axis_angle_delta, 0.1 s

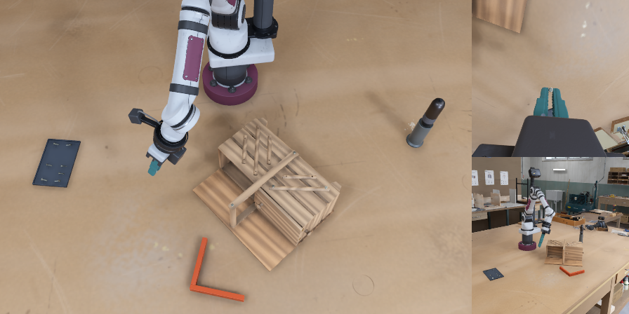R 371 -219 180, -7 -36 -93, 78 -60 17, 6. Camera 879 -82 1090, -49 5 -87, 13 99 -1

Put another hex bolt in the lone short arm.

position: 1.5 5.3 -0.1; rotation: 0.76 -0.48 -0.44 8.0; gripper: 0.4
